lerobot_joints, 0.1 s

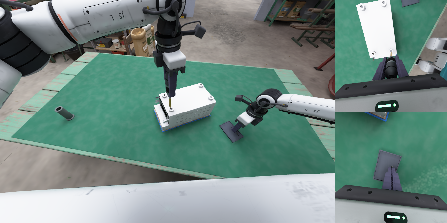R joints 75 69 -105 99 -101 63 3, 408 -399 15, 0 0 -100, 50 -87 0, 2. L joints 99 7 -87 78 -82 93 -1, 472 -32 272, 1 -4 -100, -96 -30 0, 30. Torso joints 386. Base. Camera 143 -5 585, 58 -3 -81, -5 -100 0
{"right_j1.pos": 75.4, "right_j2.pos": 69.2, "right_j3.pos": -104.7, "right_j4.pos": 98.6, "right_j5.pos": -100.6, "right_j6.pos": 62.9, "right_j7.pos": 2.7, "right_grip.pos": 1, "left_j1.pos": 98.9, "left_j2.pos": 6.6, "left_j3.pos": -87.4, "left_j4.pos": 77.9, "left_j5.pos": -82.2, "left_j6.pos": 92.8, "left_j7.pos": -0.9, "left_grip.pos": 23, "t1.pos": 386.2, "forward.pos": 0.0, "left.pos": 0.0, "turn_left.pos": 0.0}

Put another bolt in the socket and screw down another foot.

{"right_j1.pos": 75.3, "right_j2.pos": 69.2, "right_j3.pos": -104.8, "right_j4.pos": 98.5, "right_j5.pos": -100.6, "right_j6.pos": 62.7, "right_j7.pos": 2.6, "right_grip.pos": 0, "left_j1.pos": 96.5, "left_j2.pos": 14.8, "left_j3.pos": -85.6, "left_j4.pos": 88.0, "left_j5.pos": -84.2, "left_j6.pos": 86.4, "left_j7.pos": 0.9, "left_grip.pos": 0, "t1.pos": 386.1, "forward.pos": 0.1, "left.pos": -0.2, "turn_left.pos": 0.0}
